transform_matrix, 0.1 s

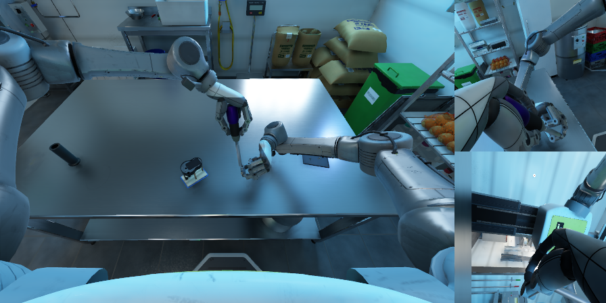R 437 -53 125, -39 88 -29, -88 -25 41, 0, tips 19 45 122, 21 56 123, 7 48 68, -11 46 60. L 499 -22 279, -34 -8 -94, -13 99 -4, 20, tips 16 -34 132, 28 -71 134, 7 -69 133, -12 -46 60. Base. Head 0 52. Camera 132 0 650, 61 0 -79, 0 -100 0
right matrix: -0.286 -0.877 -0.385 0.437 -0.411 -0.251 0.876 -0.053 -0.866 0.409 -0.289 0.125; gripper: 0.000; thumb: 0.019 0.045 0.122; index: 0.021 0.056 0.123; middle: 0.007 0.048 0.068; ring: -0.011 0.046 0.060
left matrix: -0.933 -0.132 -0.335 0.499 -0.111 0.991 -0.081 -0.022 0.343 -0.039 -0.939 0.279; gripper: 0.020; thumb: 0.016 -0.034 0.132; index: 0.028 -0.071 0.134; middle: 0.007 -0.069 0.133; ring: -0.012 -0.046 0.060
base: 0.000 0.000 0.000
head: 0.000 0.908

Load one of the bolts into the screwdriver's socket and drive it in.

right matrix: -0.286 -0.877 -0.385 0.437 -0.411 -0.251 0.876 -0.053 -0.865 0.409 -0.289 0.125; thumb: 0.023 0.052 0.119; index: 0.021 0.049 0.119
left matrix: -0.932 -0.136 -0.335 0.499 -0.115 0.990 -0.083 -0.022 0.343 -0.039 -0.939 0.279; gripper: 0.006; thumb: 0.008 -0.061 0.120; index: 0.025 -0.057 0.129; middle: 0.007 -0.059 0.128
